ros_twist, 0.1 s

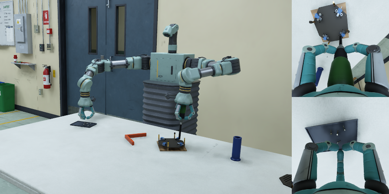R 571 -318 45, -1 0 -100, 37 93 0, 10, tips 0 -13 132, 11 7 133, -11 7 133. L 488 345 146, 2 -7 -100, -51 -86 5, 23, tips 0 20 131, 15 -11 132, -19 -8 132. Base. Camera 1810 1041 538, -80 -57 -18, -58 81 3

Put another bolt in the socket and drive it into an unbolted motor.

right_twist: {linear: {x: 0.000, y: 0.000, z: 0.000}, angular: {x: 0.00, y: 0.00, z: 0.00}}
right_gripper: {position: 0.010}
right_thumb: {thumb_x: 0.000, thumb_y: 0.000, thumb_z: 0.000}
right_index: {index_x: 0.000, index_y: 0.000, index_z: 0.000}
right_middle: {middle_x: 0.000, middle_y: 0.000, middle_z: 0.000}
left_twist: {linear: {x: 0.006, y: -0.005, z: -0.010}, angular: {x: 0.00, y: 0.00, z: 0.00}}
left_gripper: {position: 0.009}
left_thumb: {thumb_x: 0.000, thumb_y: 0.000, thumb_z: 0.000}
left_index: {index_x: 0.000, index_y: 0.000, index_z: 0.000}
left_middle: {middle_x: 0.000, middle_y: 0.000, middle_z: 0.000}
cmd_vel: {linear: {x: 0.000, y: 0.000}, angular: {z: 0.00}}
